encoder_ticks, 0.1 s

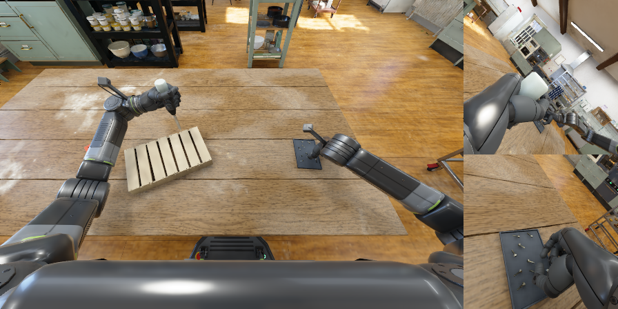R joints 29 60 -42 121 22 -84 96, 446 -331 783, 12 13 -98, 71 -70 0, 3, tips 17 34 106, 18 60 108, 6 44 74, -10 41 66, -21 39 60. L joints 43 32 -18 68 133 -78 4, 516 169 997, -49 -87 8, -86 48 -15, 0, tips 36 -65 102, 20 -36 72, 5 -34 71, -9 -29 67, -21 -28 66. Torso joints 249. Base. Head 0 53. Camera 105 0 1323, 53 0 -85, 0 -100 0
2374,2735,1569,3423,2300,1087,3141,3,17,34,106,18,60,108,6,44,74,-10,41,66,-21,39,60,2533,2408,1843,2826,3565,1156,2098,0,36,-65,102,20,-36,72,5,-34,71,-9,-29,67,-21,-28,66,249,0,0,2048,2049,2655

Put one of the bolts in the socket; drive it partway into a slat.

2373,2735,1569,3423,2300,1087,3141,2,18,34,106,18,60,108,6,44,74,-10,41,65,-21,39,60,2534,2409,1842,2826,3562,1155,2097,0,34,-72,97,21,-45,54,5,-44,54,-11,-43,53,-23,-40,45,249,0,0,2048,2049,2655
